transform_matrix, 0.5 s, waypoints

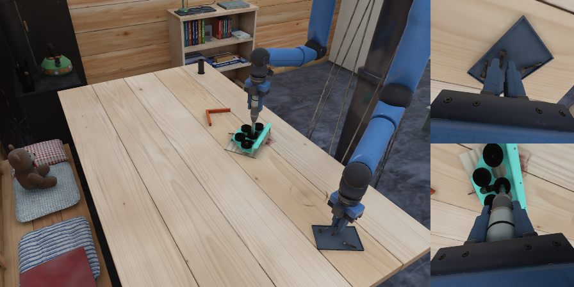R 380 -191 189, 0 0 -100, -50 86 0, 36. L 425 376 43, 0 0 -100, -9 100 0, 13. Base. Camera 1120 784 891, -39 -70 -60, -88 48 1
right matrix: -0.864 -0.504 0.000 0.380 -0.504 0.864 -0.003 -0.191 0.002 -0.003 -1.000 0.189; gripper: 0.036
left matrix: -0.996 -0.085 0.005 0.425 -0.085 0.996 -0.003 0.376 -0.005 -0.003 -1.000 0.043; gripper: 0.013
base: 0.000 0.000 0.000

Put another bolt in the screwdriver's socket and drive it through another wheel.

right matrix: -0.864 -0.504 0.004 0.380 -0.504 0.864 0.001 -0.192 -0.004 -0.001 -1.000 0.182; gripper: 0.000
left matrix: -0.996 -0.085 0.004 0.426 -0.085 0.996 -0.003 0.376 -0.004 -0.003 -1.000 0.043
base: 0.000 -0.001 0.000
